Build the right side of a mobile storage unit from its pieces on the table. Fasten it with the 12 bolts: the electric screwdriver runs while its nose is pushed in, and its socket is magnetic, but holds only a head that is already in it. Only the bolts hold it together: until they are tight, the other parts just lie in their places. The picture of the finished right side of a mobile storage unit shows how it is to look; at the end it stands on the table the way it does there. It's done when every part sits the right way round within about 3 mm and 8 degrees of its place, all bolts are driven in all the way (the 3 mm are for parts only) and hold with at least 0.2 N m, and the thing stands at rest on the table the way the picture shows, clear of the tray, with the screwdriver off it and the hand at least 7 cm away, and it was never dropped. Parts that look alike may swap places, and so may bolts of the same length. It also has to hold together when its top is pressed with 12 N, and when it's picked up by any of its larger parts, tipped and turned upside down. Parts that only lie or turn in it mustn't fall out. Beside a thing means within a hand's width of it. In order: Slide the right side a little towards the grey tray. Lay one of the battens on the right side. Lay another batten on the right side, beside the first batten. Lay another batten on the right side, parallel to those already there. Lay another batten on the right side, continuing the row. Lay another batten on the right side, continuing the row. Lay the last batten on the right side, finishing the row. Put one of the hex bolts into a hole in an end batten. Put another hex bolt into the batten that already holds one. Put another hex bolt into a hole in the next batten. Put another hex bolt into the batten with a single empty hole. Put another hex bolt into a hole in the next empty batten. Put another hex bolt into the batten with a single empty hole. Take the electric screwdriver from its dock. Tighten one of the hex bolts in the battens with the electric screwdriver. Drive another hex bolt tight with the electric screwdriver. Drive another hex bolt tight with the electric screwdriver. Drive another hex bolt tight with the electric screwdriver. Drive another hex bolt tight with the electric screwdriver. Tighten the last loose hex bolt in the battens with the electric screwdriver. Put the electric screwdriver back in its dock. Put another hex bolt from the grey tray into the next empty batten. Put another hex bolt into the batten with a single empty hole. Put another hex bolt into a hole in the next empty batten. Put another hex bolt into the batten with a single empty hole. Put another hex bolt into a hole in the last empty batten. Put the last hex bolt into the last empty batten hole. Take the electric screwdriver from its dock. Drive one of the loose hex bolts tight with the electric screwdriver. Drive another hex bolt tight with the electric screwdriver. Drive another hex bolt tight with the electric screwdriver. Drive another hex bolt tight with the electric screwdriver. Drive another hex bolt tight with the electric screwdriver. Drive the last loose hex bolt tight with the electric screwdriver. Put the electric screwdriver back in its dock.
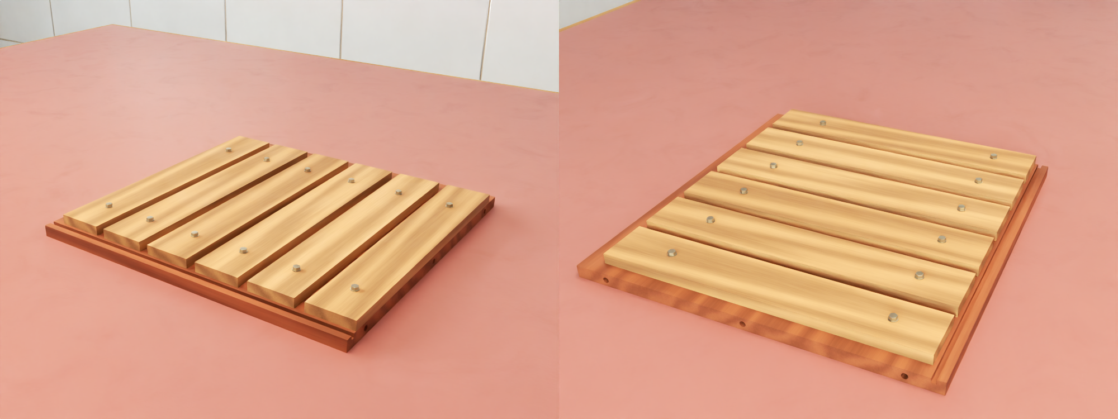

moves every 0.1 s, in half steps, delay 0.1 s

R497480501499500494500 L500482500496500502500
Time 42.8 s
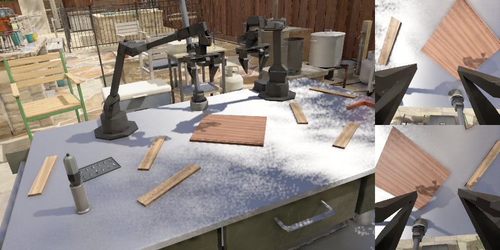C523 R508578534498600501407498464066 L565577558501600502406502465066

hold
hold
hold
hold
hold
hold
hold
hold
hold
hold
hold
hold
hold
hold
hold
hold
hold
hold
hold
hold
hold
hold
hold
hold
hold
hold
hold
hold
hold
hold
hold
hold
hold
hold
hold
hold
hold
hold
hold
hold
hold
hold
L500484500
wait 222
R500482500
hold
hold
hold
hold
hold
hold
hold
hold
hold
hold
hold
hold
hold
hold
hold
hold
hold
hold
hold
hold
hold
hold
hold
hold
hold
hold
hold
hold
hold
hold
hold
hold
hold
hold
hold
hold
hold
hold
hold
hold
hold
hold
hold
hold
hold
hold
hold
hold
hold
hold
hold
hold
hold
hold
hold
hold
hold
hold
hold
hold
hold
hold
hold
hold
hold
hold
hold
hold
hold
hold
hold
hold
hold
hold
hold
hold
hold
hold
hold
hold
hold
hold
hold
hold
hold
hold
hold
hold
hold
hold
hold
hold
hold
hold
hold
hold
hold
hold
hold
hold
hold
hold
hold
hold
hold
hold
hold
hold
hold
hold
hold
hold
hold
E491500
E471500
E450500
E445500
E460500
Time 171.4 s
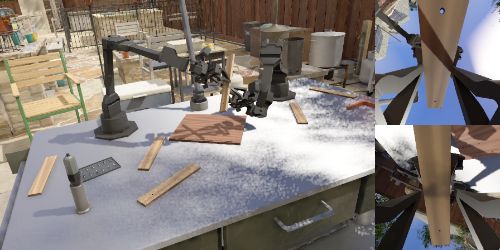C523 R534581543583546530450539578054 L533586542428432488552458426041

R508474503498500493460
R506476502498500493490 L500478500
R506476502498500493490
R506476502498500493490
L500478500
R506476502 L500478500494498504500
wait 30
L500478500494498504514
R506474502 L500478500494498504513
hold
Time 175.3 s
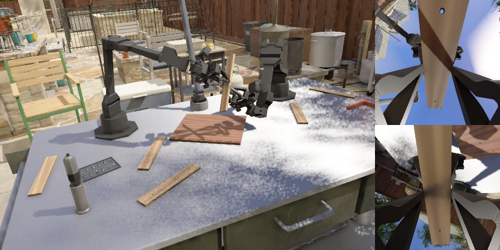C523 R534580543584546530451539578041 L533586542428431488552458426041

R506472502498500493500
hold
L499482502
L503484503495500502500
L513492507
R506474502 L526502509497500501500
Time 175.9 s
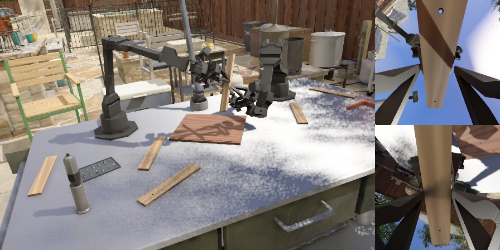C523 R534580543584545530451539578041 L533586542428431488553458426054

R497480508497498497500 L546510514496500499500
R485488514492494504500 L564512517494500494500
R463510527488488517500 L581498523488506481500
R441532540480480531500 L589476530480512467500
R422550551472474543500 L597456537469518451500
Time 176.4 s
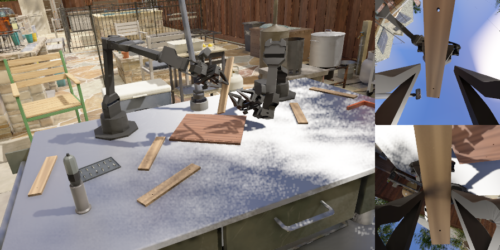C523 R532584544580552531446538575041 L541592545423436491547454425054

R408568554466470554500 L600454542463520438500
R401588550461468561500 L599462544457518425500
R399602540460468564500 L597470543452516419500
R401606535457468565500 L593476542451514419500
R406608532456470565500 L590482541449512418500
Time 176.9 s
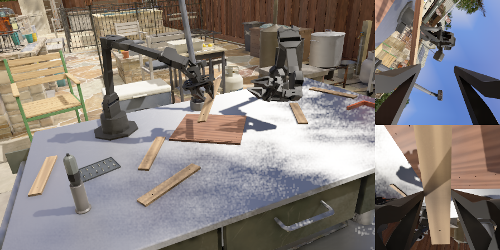C523 R514603553545585529420524555041 L560588552404477512510425435054

R417608530457472561500 L586484537449510418500
R427602525460474554500 L585484535447508415500
R448588515469480538500 L587488531447508415500
R466572507479486524500 L589490530449508416500
R483550500 L590494532452508415500
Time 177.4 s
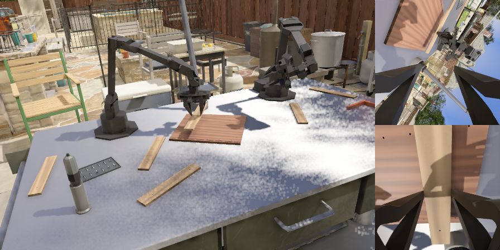C523 R499624558506599509407502536041 L577590560409536519459417461054

R494530498 L593498536454510415500
L595498536456510414500
L597500537459512413500
L597502539461514414500
L596500541463518414500
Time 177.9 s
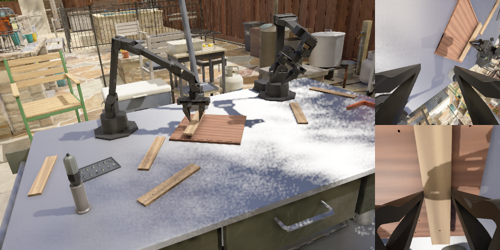C523 R497630558502600506406500534041 L595593567446584508417447485054

L594498540466520418500
L590496541469520425500
L571494534477518441500
L551492525483512460500
L529492513487508476500
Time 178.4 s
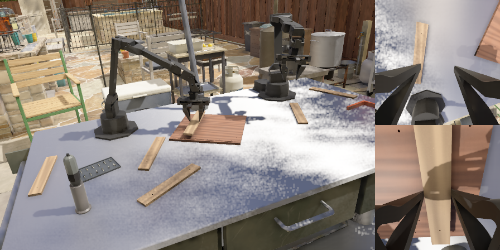C523 R497630558502600506406500534041 L612594575493600495400493503054

hold
L506490502
hold
L497490501496500499500
hold
hold
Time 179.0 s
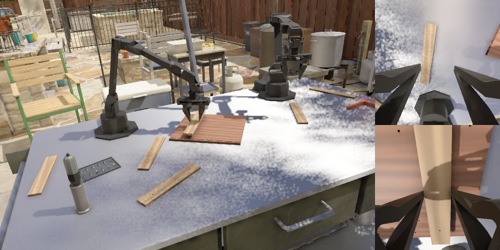C523 R497630558502600506406500534041 L615594576500600492400501505054

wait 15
R504494501
hold
hold
R504496499
R504500499
R504504499498500499500
R504508499
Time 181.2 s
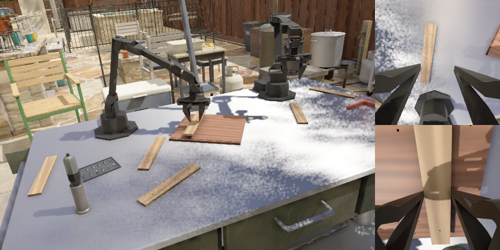C523 R497631558502600506406500534041 L615594576500600492400501505054

R504510501496500499500
R504510501
R501508503
R501504503
hold
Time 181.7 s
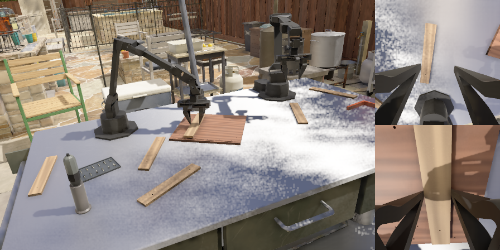C523 R497634558501600505406500534041 L615594576500600492400501505054

hold
R504496501
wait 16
L498488499
hold
hold
hold
hold
hold
hold
R504492501
R504486499499502496500
R505480498
hold
R505482498500504494500
R505488498499504496500
R503494497501504496500
R503494497
R503496497
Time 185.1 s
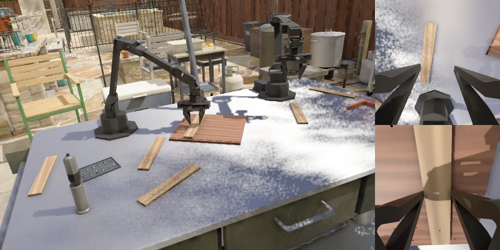C523 R497634558501600505406500535041 L615594576500600492400501505054

hold
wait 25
R505494498499502497514
R505492498499502497513
hold
hold
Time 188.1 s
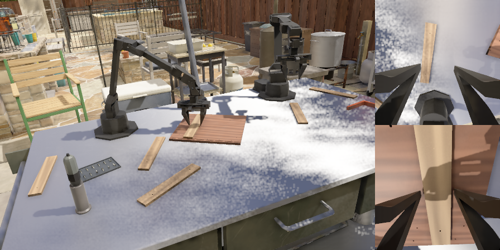C523 R497635558502600505406500535054 L615594576500600492400501505054

R505490498
R510484497499500496500
R511476498
R516462497498500493500
R518448496499500491500
R518434496
R518428496
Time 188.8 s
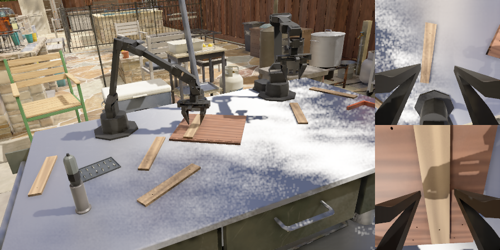C523 R497633558500600505406499535054 L615594576500600492400501505054

R516434497
R516446497
hold
hold
hold
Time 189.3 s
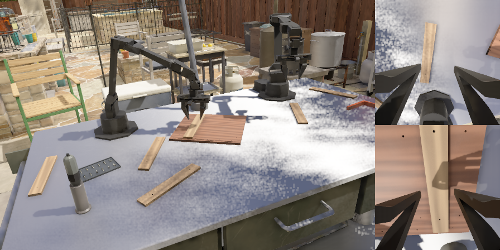C523 R497627558501600505406499535054 L615594576500600492400501505054

hold
hold
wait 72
R510474495
R502476488498500493500
R492478474498498493500
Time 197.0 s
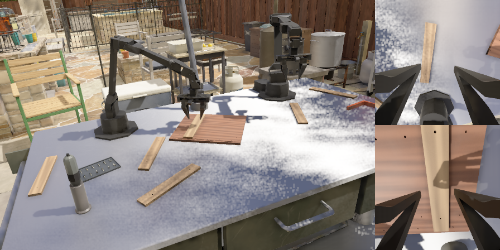C523 R498627558501600505406500535054 L615594576500600492400501505054

R474476448498494493500
R456476421496492492500
R441472398497490490500
R428470385495492490500
R420474380495494490500
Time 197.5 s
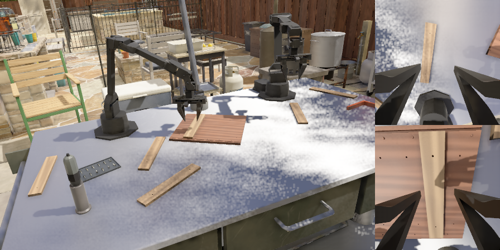C523 R492626548502600504405501530054 L615594576500600492400501505054

R415478380494496492500
R412486384494496492500
R410492385496498494500
R406504388497498497500
R403512391498500499500
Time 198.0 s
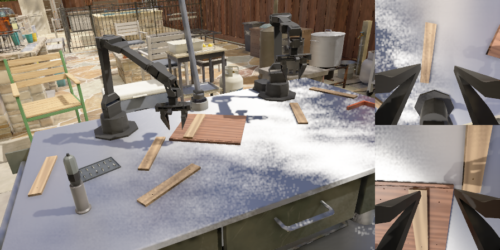C523 R475625525505600503403504525054 L615594576500600492400501505054

R403516404
R407516420
R427512444
R451508464
R475502480498500499500
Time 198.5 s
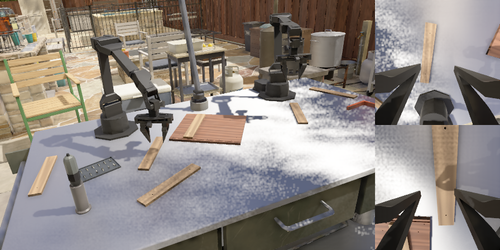C523 R456629507504600502403504525054 L615594576500600492400501505054

hold
hold
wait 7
R499500497
R499504497
R497516497
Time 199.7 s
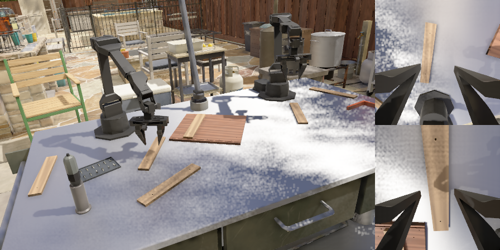C523 R453629505504600502403504525054 L615594576500600492400501505054

R498528495
R496536494500500500500
R496534494
R496526494
R497516497
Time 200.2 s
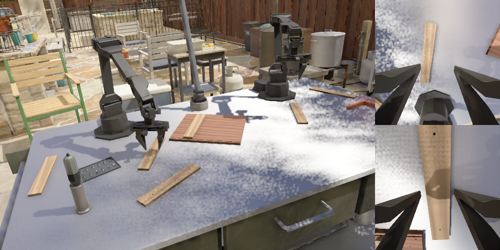C523 R453635505504600503403503525054 L615594576500600492400501505054

hold
R499502497
hold
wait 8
R499496496498500499460
R499496496498500499460
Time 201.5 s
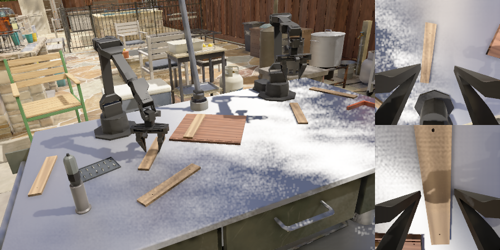C523 R452637505504600503403503525054 L615594576500600492400501505054

R499496496498500499460
hold
hold
hold
R501496496498502499460
R501496496498502499460
R501496496498502499490
R501496496498502499490
R501496496498502499490
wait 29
R502492494499500497500
R506480489495500496500
R508464488493498495500
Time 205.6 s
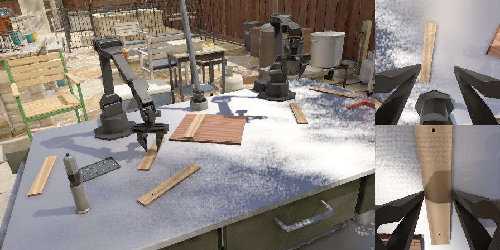C523 R452637505504600503403503525041 L615594576500600492400501505054

R512446490494494494500
R522432493492482493500
R535430502490464492500
R547436517488444492500
R556444527486426491500
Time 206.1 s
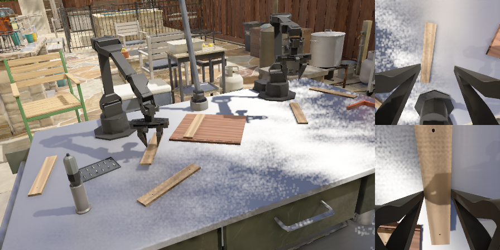C523 R454631506504600502401504514041 L615594576500600492400501505054

R562450535486416491500
R562454539484410490500
R563458544484408490500
R562458548484408490500
R561460549484408490500
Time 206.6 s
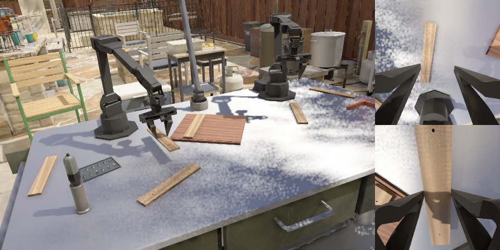C523 R463626515506600500411506456041 L615594576500600492400501505054

R560462551486408491500
R559464555486406491500
R556468558486408491500
R550470562488408492500
R545474565488408492500
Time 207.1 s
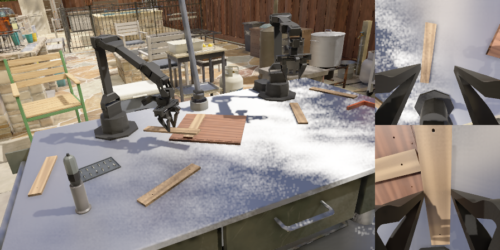C523 R472623527509600500456503410041 L615594576500600492400501505054

R539476569489406494500
R535480570489408494500
R530482570489408494500
R526484571489408494500
R525488573491406497500
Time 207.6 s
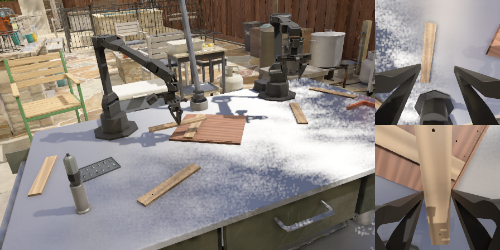C523 R479622540510599500519498402041 L615594576500600492400501505054

R525492573491406497500
R528492571491406497500
R529492568491408495500
R530496564493412495500
R533500556493422495500
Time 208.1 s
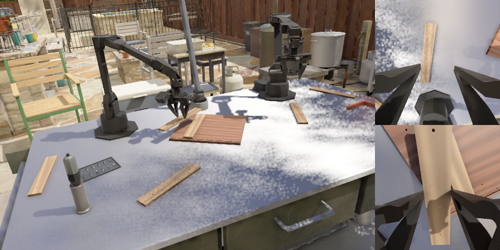C523 R482623554509600502575494434041 L615594576500600492400501505054

R529510544493438495500
R519524530495458496500
R510530519497476497500
R504528508
R501520504
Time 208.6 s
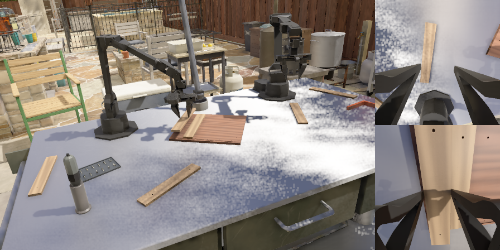C523 R485628561509600502593492464041 L615594576500600492400501505054

hold
hold
R503498503
hold
hold
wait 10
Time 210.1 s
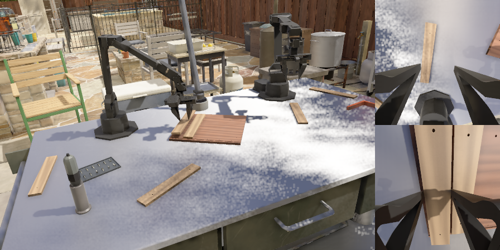C523 R485630562509600502593493464041 L615594576500600492400501505054

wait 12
R503498503
R504504501
R504510501499496497500
R504514501
R504514501
R503512503
R503508503
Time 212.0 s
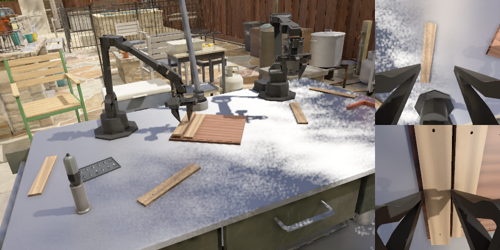C523 R485632561509600502593492465041 L615594576500600492400501505054

R503504503
hold
hold
hold
hold
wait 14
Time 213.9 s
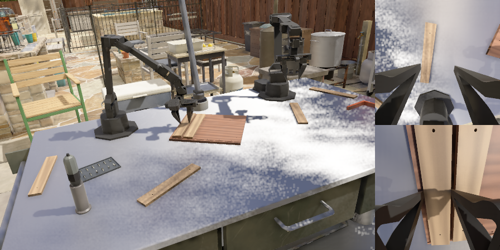C523 R485634562509600502593492465041 L615594576500600492400501505054

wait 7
R503496503501498498515
R503496503501498498513
R503494503
hold
hold
R506490502
R510482501499498496500
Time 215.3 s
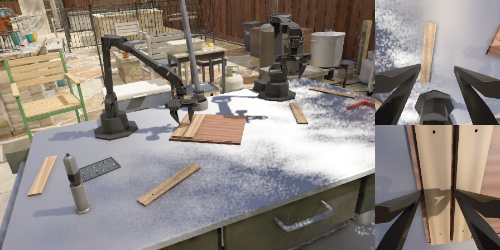C523 R485634562509600502593492465054 L615594576500600492400501505054

R512470502500498494500
R516456502
R519442500500498489500
R519432500
R517438500
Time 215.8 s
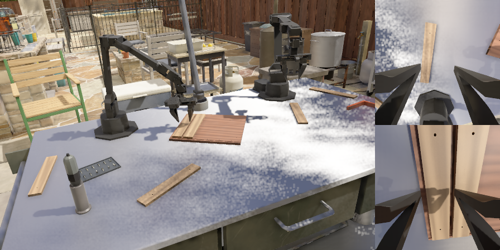C523 R484632562508600502594493465054 L615594576500600492400501505054

R515448499
R515460499
hold
hold
hold
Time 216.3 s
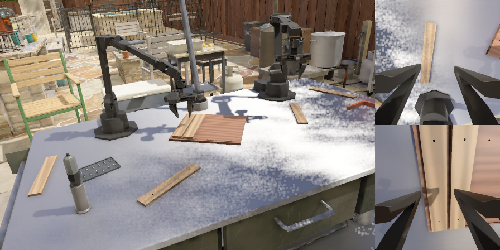C523 R484626562508600502594493466054 L615594576500600492400501505054

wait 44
R513478498
R514478490498500493500
R515480476498502495500
R518482445494508498500
R520484414492514499500
